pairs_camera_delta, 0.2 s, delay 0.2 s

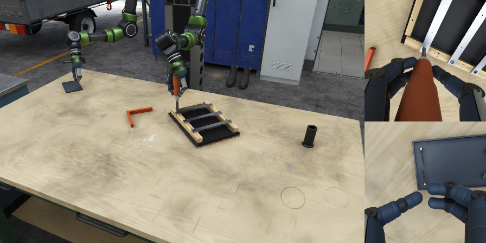R -603 -236 1722, -10 89 44, -48 -43 76, 6, tips 0 -12 130, 12 11 131, -12 11 131. L -22 -132 1360, -1 85 52, 70 38 -60, 19, tips 0 16 144, 12 -21 146, -12 -19 146. Base. Camera 764, 0 -85 -53

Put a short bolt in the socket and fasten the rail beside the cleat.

R: position x=+0 y=+0 z=+0 rotation rx=+0.0 ry=-0.1 rz=+0.0 grip=+1 thumb thumb_x=+0 thumb_y=+0 thumb_z=+0 index index_x=+0 index_y=-1 index_z=+0 middle middle_x=+0 middle_y=+0 middle_z=+0 | L: position x=+0 y=+11 z=+8 rotation rx=+0.0 ry=-0.1 rz=+0.1 grip=-15 thumb thumb_x=+0 thumb_y=-20 thumb_z=-8 index index_x=+0 index_y=+17 index_z=-6 middle middle_x=+0 middle_y=+16 middle_z=-6 | base forward=+0 left=+0 turn_left=+0.0
